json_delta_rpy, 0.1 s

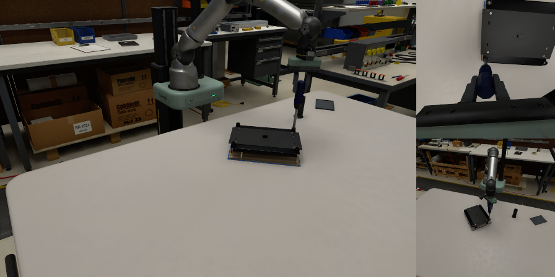R 619 166 228, 0 0 -100, -62 -79 0, 29. Base. Camera 1289 -777 576, -71 53 -46, 60 80 1

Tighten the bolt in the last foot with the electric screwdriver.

{"arm": {"position": {"x": -4.5, "y": 7.2, "z": 6.9}, "rotation": {"roll": 0.0, "pitch": 0.1, "yaw": 1.5}, "grip": 0.00}}
